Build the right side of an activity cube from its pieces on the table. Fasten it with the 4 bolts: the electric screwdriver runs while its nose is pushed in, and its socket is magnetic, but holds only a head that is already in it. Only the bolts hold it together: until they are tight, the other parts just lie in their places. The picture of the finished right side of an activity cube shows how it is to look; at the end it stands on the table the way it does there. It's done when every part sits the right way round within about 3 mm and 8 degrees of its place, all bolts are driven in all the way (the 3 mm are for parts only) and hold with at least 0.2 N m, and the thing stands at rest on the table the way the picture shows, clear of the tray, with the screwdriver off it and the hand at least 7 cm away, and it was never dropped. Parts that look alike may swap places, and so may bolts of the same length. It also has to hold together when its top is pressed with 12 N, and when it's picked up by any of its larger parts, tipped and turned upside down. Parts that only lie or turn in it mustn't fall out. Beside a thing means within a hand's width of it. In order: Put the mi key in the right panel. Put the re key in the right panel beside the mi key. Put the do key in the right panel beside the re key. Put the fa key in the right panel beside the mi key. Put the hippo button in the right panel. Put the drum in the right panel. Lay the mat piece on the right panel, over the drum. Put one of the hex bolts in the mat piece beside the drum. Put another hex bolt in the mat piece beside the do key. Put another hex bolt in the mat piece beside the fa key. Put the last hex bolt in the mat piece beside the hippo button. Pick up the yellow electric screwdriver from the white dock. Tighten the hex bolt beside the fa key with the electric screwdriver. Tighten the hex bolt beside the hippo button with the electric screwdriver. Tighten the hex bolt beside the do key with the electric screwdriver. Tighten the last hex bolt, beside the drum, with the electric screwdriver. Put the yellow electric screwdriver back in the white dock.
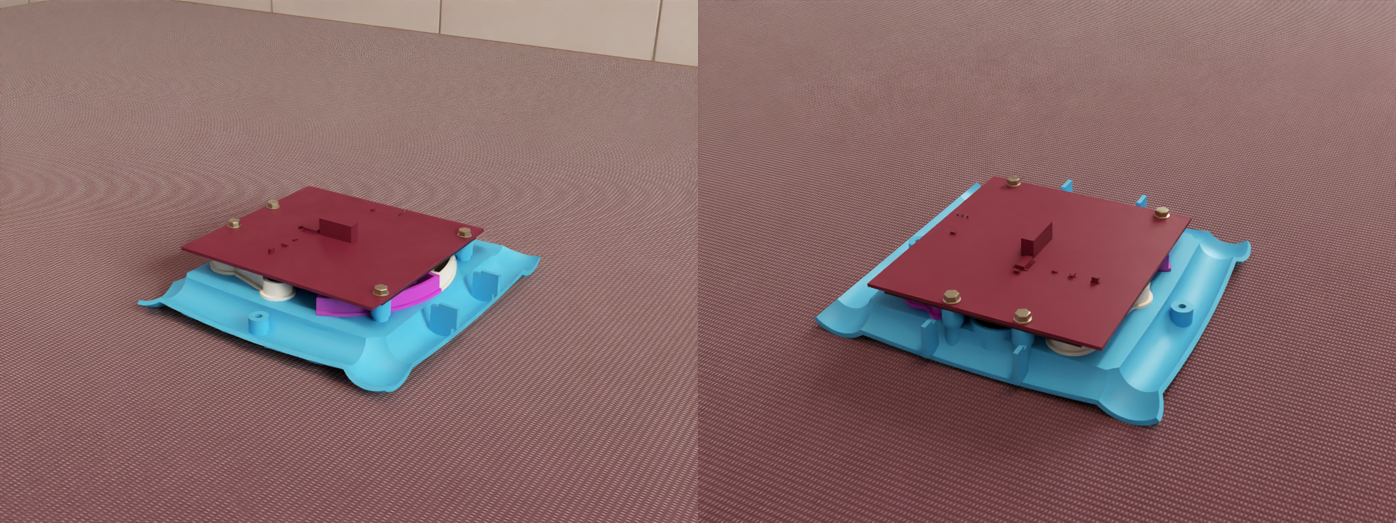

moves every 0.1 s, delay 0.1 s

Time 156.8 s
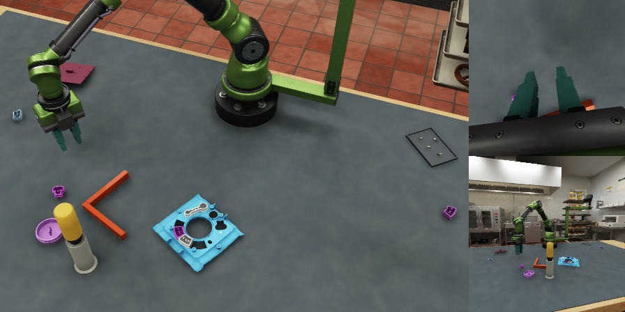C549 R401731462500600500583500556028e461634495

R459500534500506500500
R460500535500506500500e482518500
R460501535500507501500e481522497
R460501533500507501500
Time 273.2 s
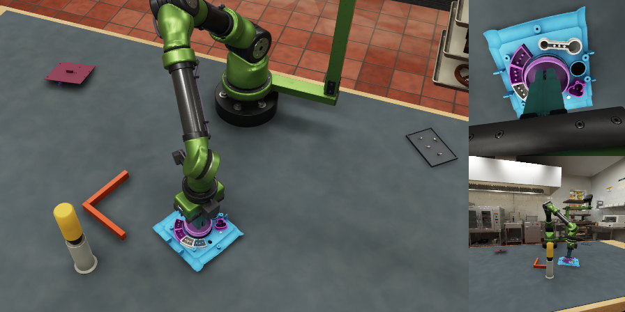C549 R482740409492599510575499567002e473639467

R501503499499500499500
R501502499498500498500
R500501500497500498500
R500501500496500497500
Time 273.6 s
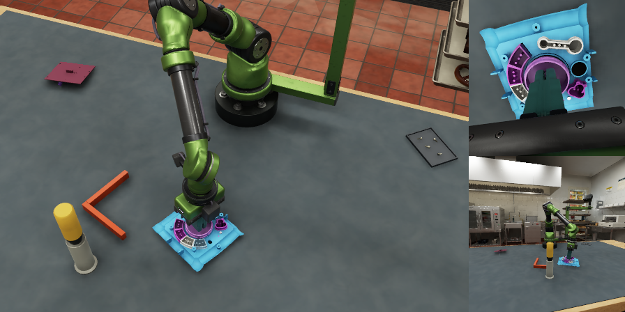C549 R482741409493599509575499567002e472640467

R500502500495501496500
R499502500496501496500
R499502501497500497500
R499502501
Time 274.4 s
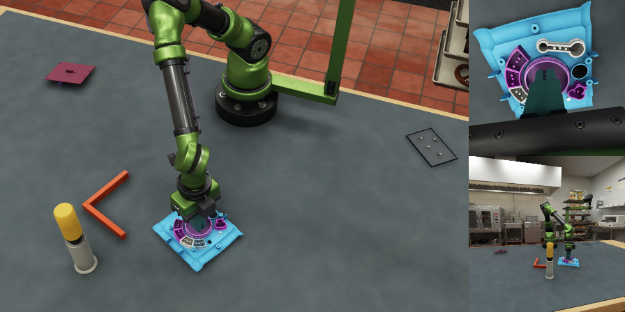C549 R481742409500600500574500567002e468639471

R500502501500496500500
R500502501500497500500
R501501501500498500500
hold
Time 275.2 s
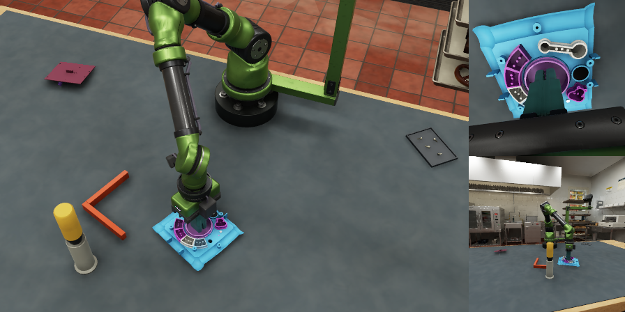C549 R482743410500600501571500571002e468640471

R500502500500500500500
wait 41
R500502500500500500514
R500502500500500500509
hold
hold
hold
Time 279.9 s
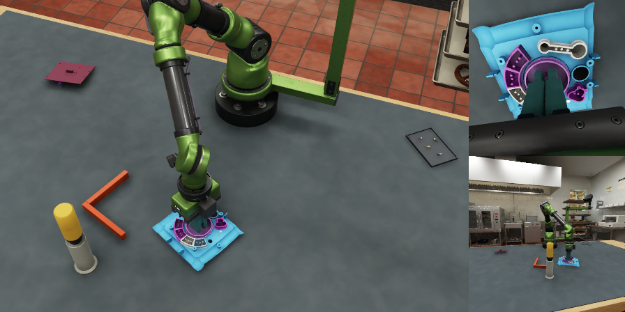C549 R482743410500600501571500570013e468640471

hold
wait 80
R500498500
R500495500
R498492503500502500500
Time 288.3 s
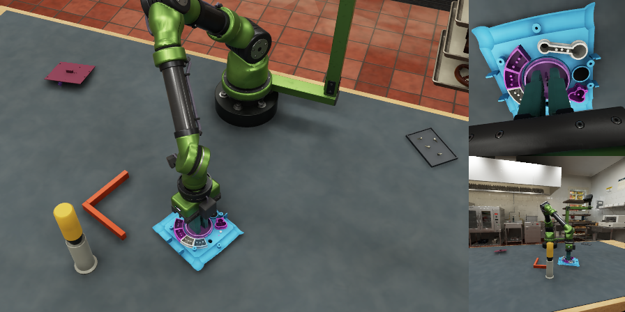C549 R482743410500600500571500570011e468640471

R494488508500505500500
R489486515500508499500
R483486522500512499500e497487525
R478488528500517499500
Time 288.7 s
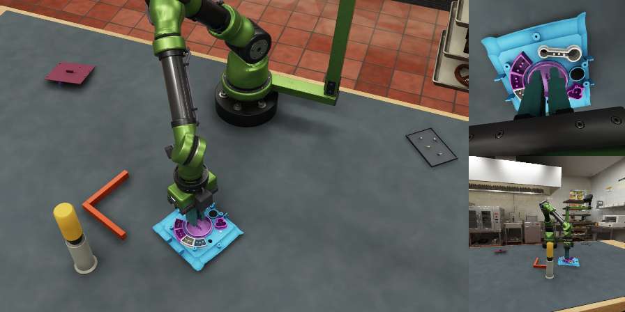C549 R479739413500600500576500565011e469636475

R474491534500520498500
R472493539500522498500
R470495542501523498500
R470495543501522499500e517483526
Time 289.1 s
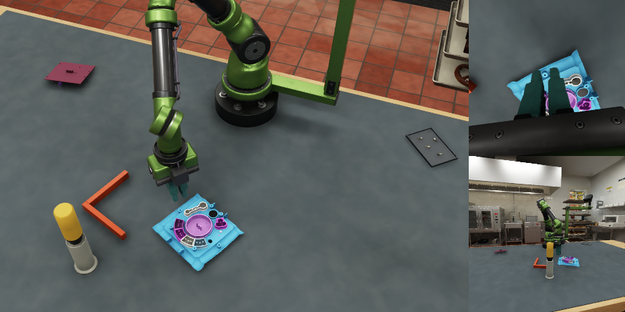C549 R469734427503600499591498542011e469630489

R470496544500522499500e525482520
R470496544500523498500e525485515
R469496542500523498500e521489511
R469495542500522499500e516492508
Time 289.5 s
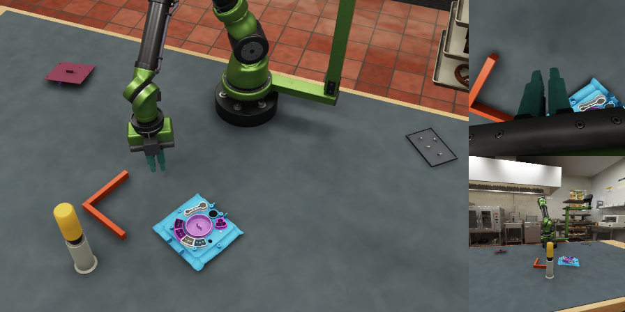C549 R456733446505600498600496509011e478623499

R467496544500522499500e512495506
R467497545500523498506e507497504
R468496543500523498500e503499502
R469496541500523499500e499500500
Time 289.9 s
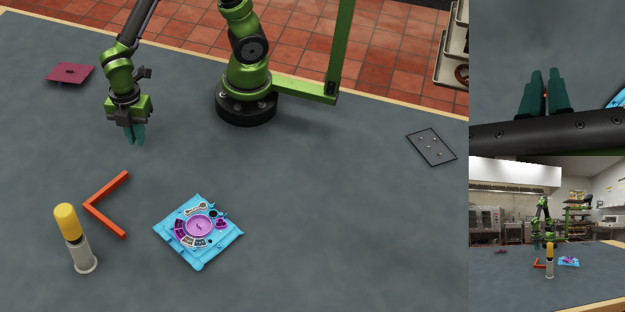C549 R442731464506600495597493475011e483620502

R469498540500522499500e494502498
R469500541500522498500
R468500542500523498500e485506498
R468499542500523498500
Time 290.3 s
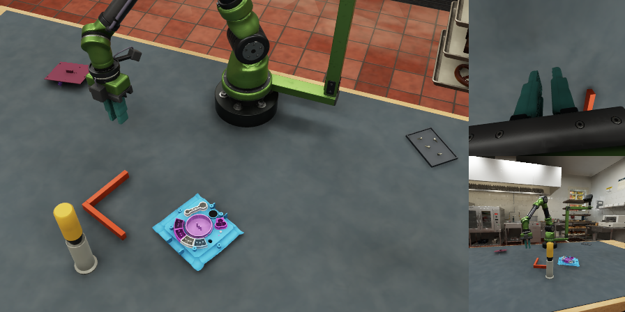C549 R428730482507599492583490445017e481621502

R469499540500522499500e482509497
R470500541500523499500
R470502539499523499500e478513497
R470502540499523499500e475516496
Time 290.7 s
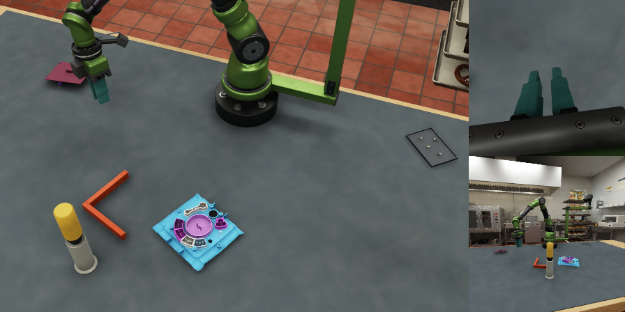C549 R415729499506599490559488420017e473625502

R470501539499522499500e474518496
R470501541499522498500e471522497
R469503541499523498500e467528496
R468505542499523499500e466533498
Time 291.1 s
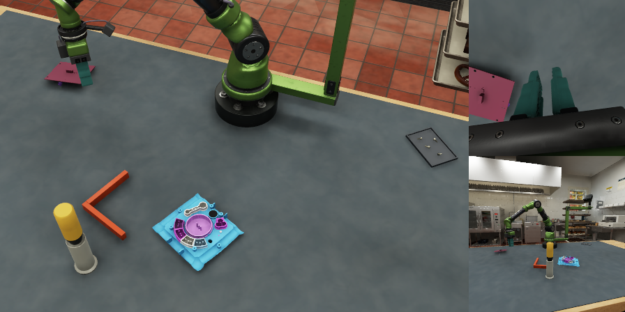C549 R402730517505599486529485405017e461633500

R469505542499522499500e466536502
R471504540499521499500e469538506
R474504535499519499500e473537508
R479504527499515500500e479532509
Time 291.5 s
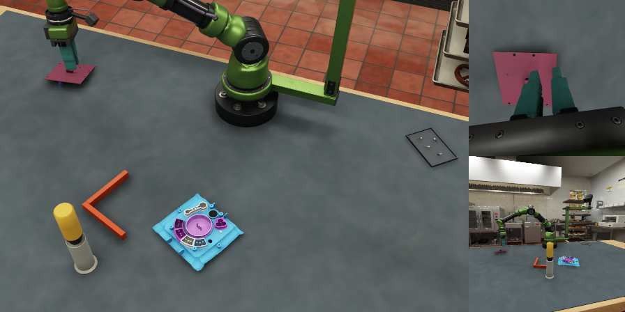C549 R389732534502599483496483402017e446648501

R485503518500510500500
R491501511500506500500
R496500505500503500500
Re499503498
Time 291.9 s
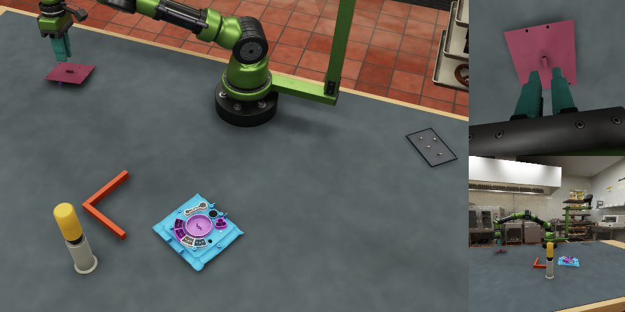C549 R382733543500598482480482404017e440658505

hold
hold
hold
hold
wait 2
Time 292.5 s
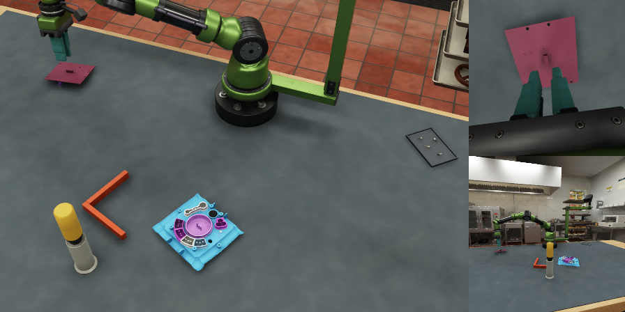C549 R382733543500598482479482404017e440659505

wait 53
R500501500
R501503499
R502505498e499504493
R503509497501500501500
R503513497e498506489
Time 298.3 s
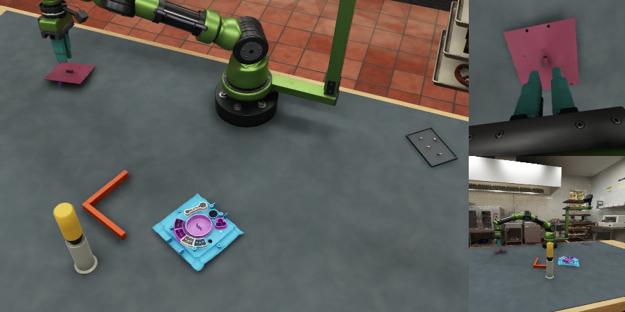C549 R382734543500598482479483404017e439660504

R504516496
R504516496500500501500
R502514497
R501510498
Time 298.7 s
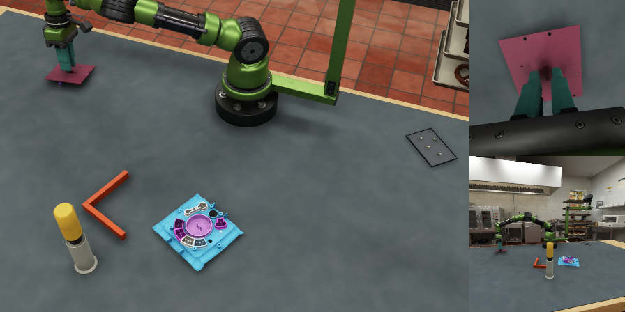C549 R384741541498599483479483404017e439662500

R500506498
R500503499
hold
hold
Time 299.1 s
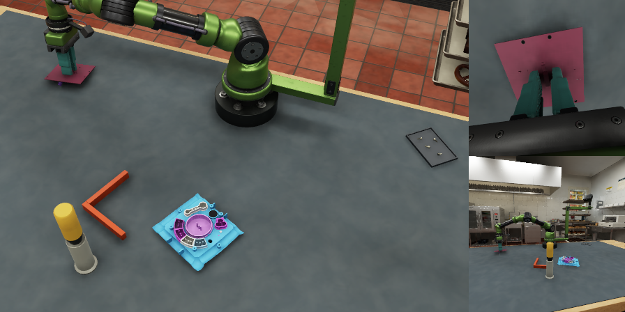C549 R384743541498599483479483404017e438663499

R500500500500500500483
hold
hold
hold
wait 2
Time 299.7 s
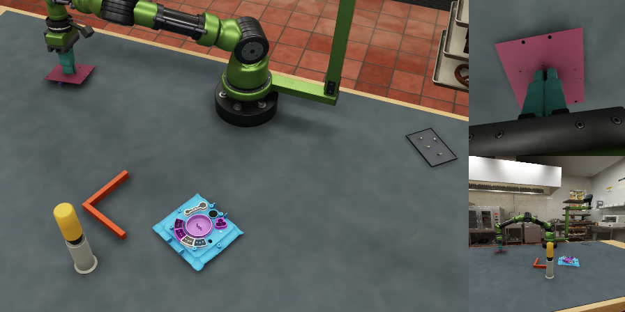C549 R384743541498599483479483404005e438663499

hold
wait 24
R501497499
R503493497
R507489491501499500500
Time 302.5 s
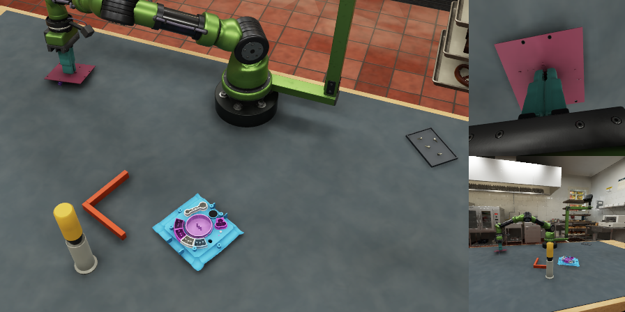C549 R384742540498599483479483404004e439662499

R512487484501497499500
R519487474501494499500e515482474
R526488466501493499500
R530490461501492499500
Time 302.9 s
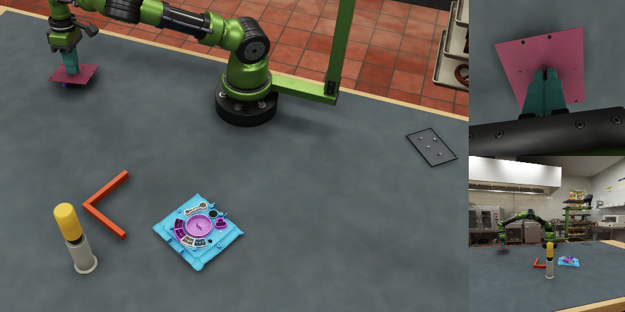C549 R391737532499599484485484402004e443656492

R532491459501491499500
R532494458502490499500e532481468
R532496457502490499500
R533495458501490499500
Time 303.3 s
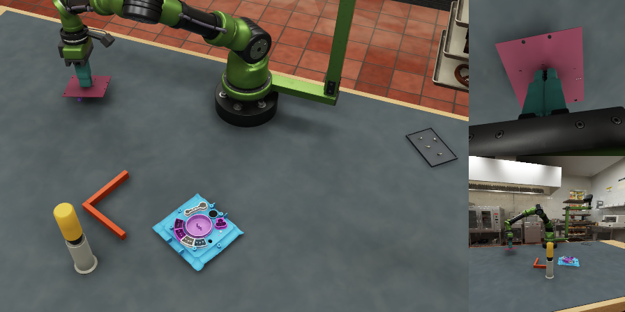C549 R404734514502599487498487401004e456646478

R533494458501491499500e538484476
R532495458502491499500
R530496458502491499500
R530496459501490499500
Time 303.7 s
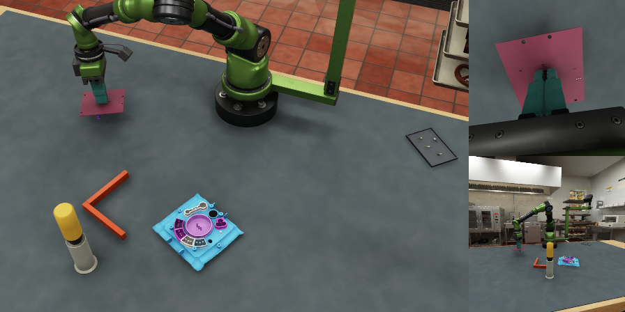C549 R418732496504599490512490401004e472639467

R531497460501490500500e540491486
R531497459502491500500
R531498457502491500500
R533498456501491500500
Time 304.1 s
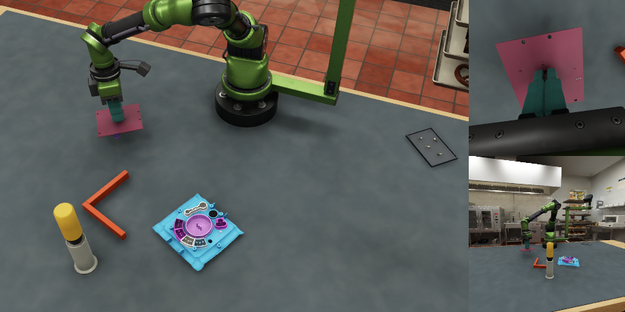C549 R431730478505600493525492404004e490635461

R535498455501491500500e543497495
R535498455501491501500
R534499456501490501500
R534500457501490500500e536504498
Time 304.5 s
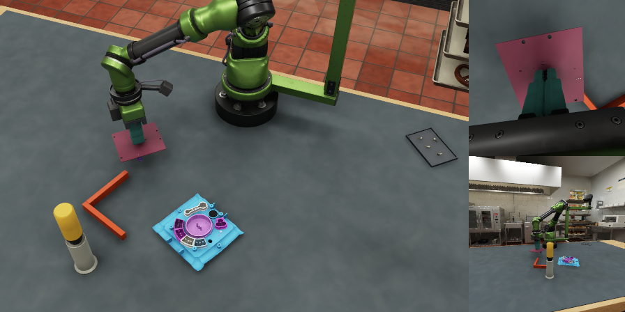C549 R446730459504600496538495408004e509634459

R534501457501491500500
R533500457501491501500
R532499457500491501500
R532499458500491501500e527509500
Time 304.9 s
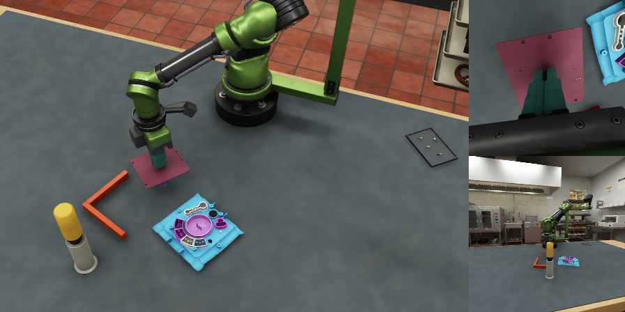C549 R460730441503600498551497414004e524636459

R532499458500490501500
R531499457500490501500
R529501457500491501500
R525506461500492501500e514516491
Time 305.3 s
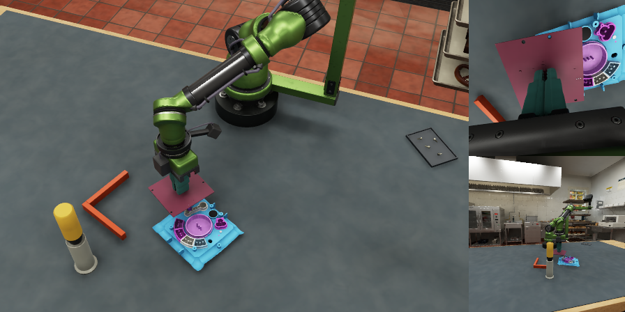C549 R474729423502600499563498422004e534640458

R521511468500493501500
R516513477500495501500
R510512486500497500500
R505510493
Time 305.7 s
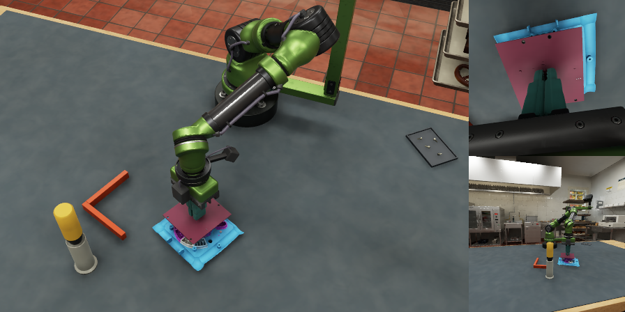C549 R482734410500600500569500428004e539646455

R501507497
R500504499
hold
hold
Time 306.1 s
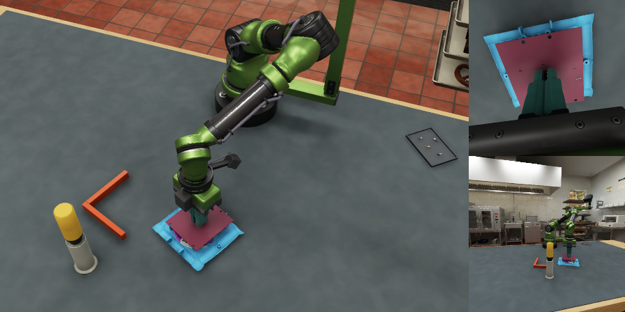C549 R483737409500600500570500428004e539648453

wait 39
R500501501500500501500
R500502502
R500504502
R500505501
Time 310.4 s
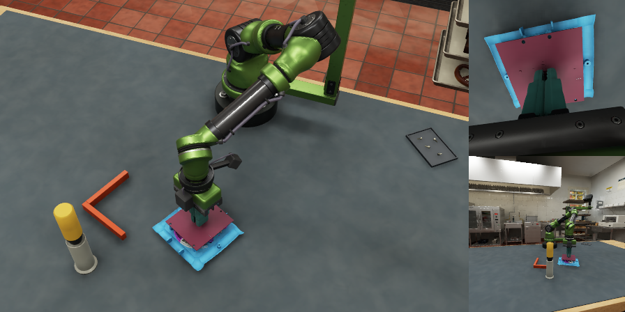C549 R483737410500600500570500428004e539649453

R500505500
R500504500
R501503500
R501502500
